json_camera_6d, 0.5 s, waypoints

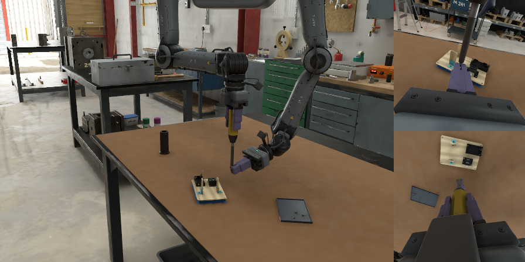R 124 -21 1264, -1 96 30, -47 -26 84, 32. L 135 137 1320, -84 40 -36, -48 -26 84, 2. Base. Camera 594, 1 -96 -29
{"right": {"position": [0.124, -0.021, 1.264], "rotation": [-0.881, 0.135, -0.454, -0.474, -0.263, 0.840], "gripper": 0.032}, "left": {"position": [0.135, 0.137, 1.320], "rotation": [-0.238, -0.880, -0.410, -0.484, -0.259, 0.836], "gripper": 0.002}, "base": [0.000, 0.000, 0.000]}

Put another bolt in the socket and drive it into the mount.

{"right": {"position": [0.124, -0.021, 1.263], "rotation": [-0.999, 0.010, -0.049, -0.050, -0.297, 0.954], "gripper": 0.000}, "left": {"position": [0.135, 0.136, 1.319], "rotation": [-0.233, -0.883, -0.408, -0.485, -0.258, 0.836], "gripper": 0.000}, "base": [0.000, 0.000, 0.000]}
